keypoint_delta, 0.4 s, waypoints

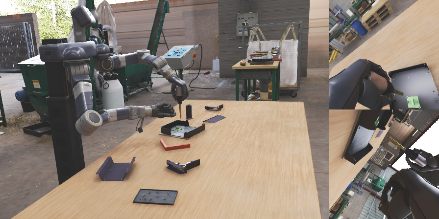R 35 422 1619, 93 10 -36, 36 0 93, 0, tips 18 41 106, 19 52 107, 7 44 68, -10 42 61, -21 40 55. L 66 375 1817, 0 100 -1, -96 0 28, 27, tips 15 -24 124, 24 -66 126, 6 -67 125, -10 -43 56, -22 -42 51. Base. Camera 580, -1 23 97, 100 6 0

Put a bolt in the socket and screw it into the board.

R500500500498500495501500503t500501500i500499499m500500499r500500500l500500500 L501542509514500497485500505t502481495i499508497m500508497r500500500l500500500 B500500500
